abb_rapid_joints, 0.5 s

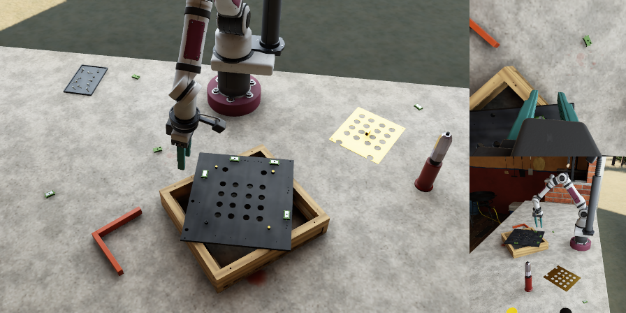R joints 7 32 106 -24 54 81, 369 -72 102, -9 -11 -99, -99 10 8, 33. Camera 1135 169 966, -67 -10 -73, -15 99 0
MoveAbsJ [6.5,31.5,106.4,-24.3,54.5,81.1], vmax, fine, tool0;
g_MoveTo 32.9;

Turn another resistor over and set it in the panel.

MoveAbsJ [17.8,29.9,113.7,-26.4,50.6,108.1], vmax, fine, tool0;
g_MoveTo 37.4;
